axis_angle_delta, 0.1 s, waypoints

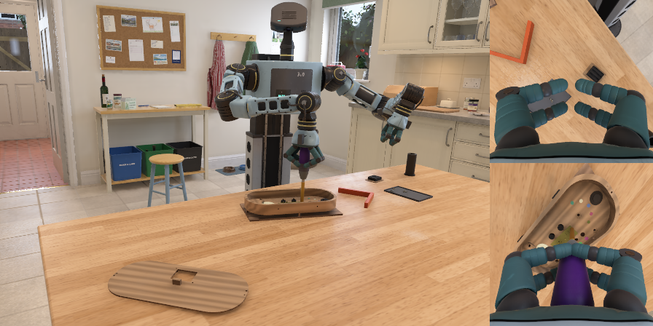R 552 -152 901, 2 -2 -100, 76 64 0, 0, tips 19 -5 106, 19 6 105, -19 14 107, -19 -13 107. L 402 291 933, -17 -30 -94, -86 50 0, 8, tips 19 12 109, 19 -12 109, -19 -12 109, -19 12 109. Base. Camera 1630 -737 1228, -91 32 -25, 33 94 2

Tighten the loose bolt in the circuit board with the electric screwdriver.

right position: 0.0 -0.1 -0.3; rotation: 0.97 0.25 0.05 0.6; gripper: 0.1; thumb: 0.0 0.7 -0.5; index: 0.0 -1.0 -1.0; middle: 0.0 -1.5 -1.3; ring: 0.0 1.4 -1.2
left position: 0.0 -0.1 0.0; rotation: 0.50 -0.19 0.85 0.3; gripper: 0.8; thumb: 0.0 0.0 0.0; index: 0.0 0.0 0.0; middle: 0.0 0.0 0.0; ring: 0.0 0.0 0.0
base: 0.0 0.0 0.0
